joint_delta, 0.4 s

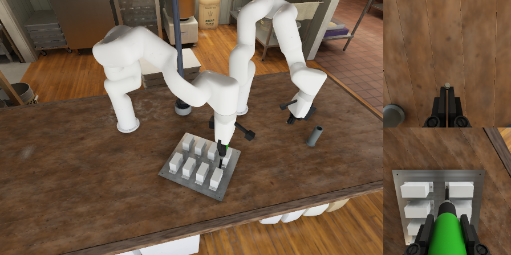R joints 22 21 24 94 -9 63 -4, 489 71 983, 5 6 -100, 79 -61 0, 34. L joints -47 -9 -1 156 15 39 -155, 287 540 829, 6 -18 -98, -99 9 -7, 2. Camera 989 -172 1624, -68 16 -71, 22 98 0

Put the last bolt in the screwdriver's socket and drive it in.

R500499500500500501500466 L581521531476643589524498
